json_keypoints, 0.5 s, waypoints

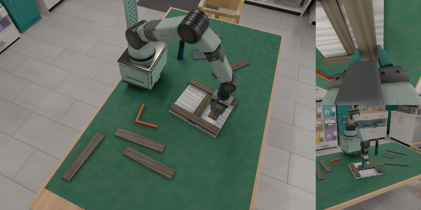R 501 -119 103, -1 -3 -100, 99 -17 0, 51. Camera 463 -848 1108, -23 51 -83, 91 41 0
{"arm": {"points": [501.9, -115.2, 223.3, 466.1, -112.7, 103.5, 535.9, -124.8, 103.3]}}

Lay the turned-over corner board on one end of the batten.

{"arm": {"points": [527.4, -178.4, 201.3, 497.6, -172.7, 81.3, 557.4, -184.5, 81.4]}}
